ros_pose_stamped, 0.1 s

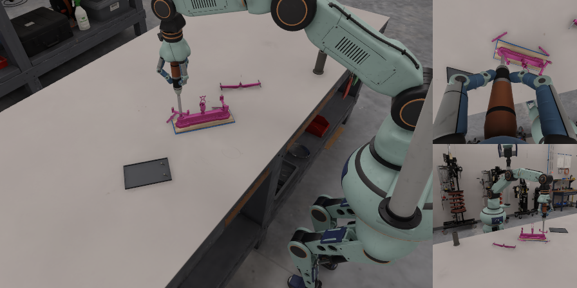R 623 154 206, -2 -1 -100, -76 -64 2, 22, tips 0 -25 145, 14 8 142, -14 8 142. Base. Camera -13 787 836, 42 -55 -73, -80 -60 -1
pose: {position: {x: 0.6232, y: 0.1541, z: 0.2063}, orientation: {x: 0.907, y: -0.421, z: -0.005, w: 0.008}}
gripper: {position: 0.0222}
thumb: {thumb_x: 0.0000, thumb_y: -0.0252, thumb_z: 0.1446}
index: {index_x: 0.0142, index_y: 0.0077, index_z: 0.1423}
middle: {middle_x: -0.0139, middle_y: 0.0077, middle_z: 0.1422}
base: {forward: 0.0000, left: 0.0000, turn_left: 0.000}

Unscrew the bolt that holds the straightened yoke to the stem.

pose: {position: {x: 0.6231, y: 0.1541, z: 0.2071}, orientation: {x: 0.907, y: -0.421, z: -0.004, w: 0.008}}
gripper: {position: 0.0071}
thumb: {thumb_x: 0.0000, thumb_y: 0.0038, thumb_z: 0.1285}
index: {index_x: -0.0049, index_y: -0.0120, index_z: 0.1253}
middle: {middle_x: 0.0021, middle_y: -0.0093, middle_z: 0.1291}
